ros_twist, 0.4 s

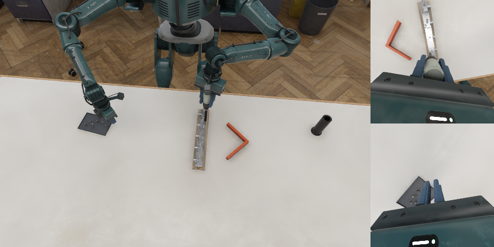R 516 -272 64, -4 4 -100, 69 72 0, 9. L 470 154 199, 24 -10 -97, -37 -93 0, 32. Base. Camera 1078 169 1035, -51 -9 -86, -12 99 -3

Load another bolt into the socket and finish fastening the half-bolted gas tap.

right_twist: {linear: {x: -0.007, y: -0.162, z: -0.031}, angular: {x: -0.31, y: -0.39, z: 0.35}}
right_gripper: {position: 0.010}
left_twist: {linear: {x: 0.000, y: 0.000, z: 0.000}, angular: {x: 0.00, y: 0.00, z: 0.00}}
left_gripper: {position: 0.000}
cmd_vel: {linear: {x: 0.000, y: 0.000}, angular: {z: 0.000}}
